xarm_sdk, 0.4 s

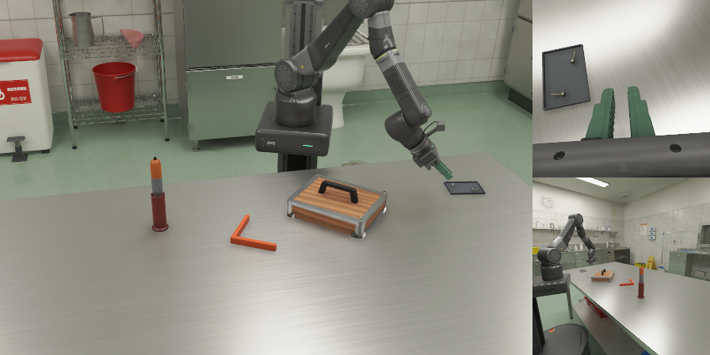R 378 507 105, -5 72 -69, 100 6 -1, 13. Base. Camera 2184 189 1005, -88 -12 -47, -14 99 1
arm.set_servo_cartesian([377.6, 506.9, 104.7, -179.4, -46.1, 92.9])
arm.set_gripper_position(103)
base.move(0.0, 0.0, 0.0)

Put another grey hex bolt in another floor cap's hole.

arm.set_servo_cartesian([317.4, 570.6, 77.5, -179.8, -47.8, 91.3])
base.move(0.0, 0.1, 0.0)
